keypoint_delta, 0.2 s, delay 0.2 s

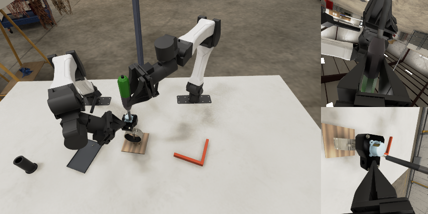R -163 516 380, 70 69 17, 67 -72 17, 0. L -124 395 380, -81 17 -57, 59 14 -80, 30. Camera 717, -3 75 66, 100 3 0

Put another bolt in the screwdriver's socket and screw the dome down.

R500500500 L500504500494502509506505493
